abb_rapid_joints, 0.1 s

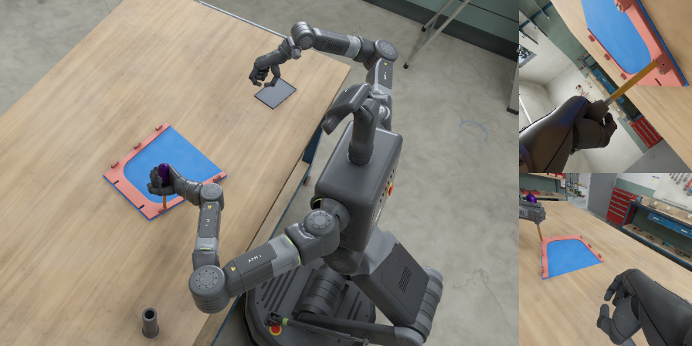R joints 78 78 -53 115 100 -66 22, 453 -273 193, -13 33 -94, 94 35 0, 0, tips 18 36 107, 18 58 108, 6 43 74, -10 40 66, -22 39 59. L joints 84 57 -91 123 -6 -65 -1, 593 250 157, 81 58 -11, -56 81 15, 0, tips 35 -63 103, 20 -36 71, 5 -34 71, -9 -30 66, -21 -29 65. Torso joints 188. Base. Camera 1 1078 1631, 17 -57 -80, -89 -43 12
T_ROB_R: MoveAbsJ [78.2,77.7,-52.9,114.8,99.6,-66.1,21.9], vmax, fine, tool0;
T_ROB_R: g_MoveTo 0.0;
T_ROB_R: Set_thumb [17.6,36.0,106.5];
T_ROB_R: Set_index [18.3,58.1,107.9];
T_ROB_R: Set_middle [6.3,43.0,74.4];
T_ROB_R: Set_ring [-9.7,40.0,65.9];
T_ROB_R: Set_little [-21.6,38.7,59.3];
T_ROB_L: MoveAbsJ [83.9,57.3,-90.8,122.9,-6.2,-64.5,-0.7], vmax, fine, tool0;
T_ROB_L: g_MoveTo 0.0;
T_ROB_L: Set_thumb [35.5,-62.9,102.7];
T_ROB_L: Set_index [19.5,-35.6,71.2];
T_ROB_L: Set_middle [5.3,-34.2,70.8];
T_ROB_L: Set_ring [-8.8,-29.9,66.1];
T_ROB_L: Set_little [-21.4,-28.7,64.6];
Set_torso [188.5];
Set_base [0.0,0.0,0.0];

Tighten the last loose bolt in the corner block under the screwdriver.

T_ROB_R: MoveAbsJ [78.2,77.9,-52.9,114.9,99.7,-66.1,21.9], vmax, fine, tool0;
T_ROB_R: Set_thumb [17.6,35.7,105.9];
T_ROB_R: Set_index [18.5,58.1,107.7];
T_ROB_R: Set_middle [6.2,43.1,74.6];
T_ROB_R: Set_ring [-9.8,40.3,65.8];
T_ROB_R: Set_little [-21.4,38.6,59.2];
T_ROB_L: MoveAbsJ [84.4,57.4,-90.5,123.4,-5.2,-64.9,-1.3], vmax, fine, tool0;
T_ROB_L: Set_thumb [34.4,-64.9,101.6];
T_ROB_L: Set_index [21.3,-43.5,56.5];
T_ROB_L: Set_middle [6.3,-43.2,56.7];
T_ROB_L: Set_ring [-10.3,-42.1,56.3];
T_ROB_L: Set_little [-21.6,-38.8,45.7];
